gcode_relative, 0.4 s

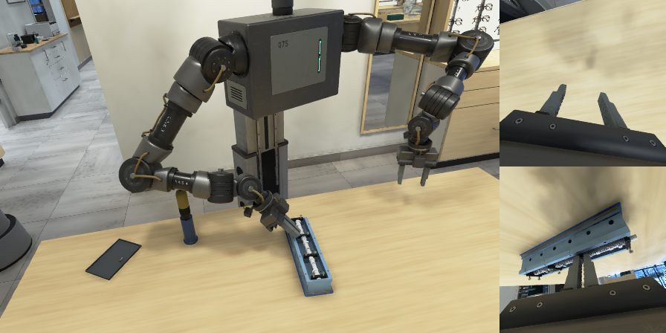R 326 -171 70, 47 48 -74, -71 70 0, 6. L 401 268 116, 0 0 -100, 73 68 0, 60. Base. Camera 904 -647 744, -75 43 -51, 53 84 -7

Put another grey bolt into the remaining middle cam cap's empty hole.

T1 G91 G1 X0.0 Y0.0 Z0.0 A0.0 B0.0 C0.0 S16.3
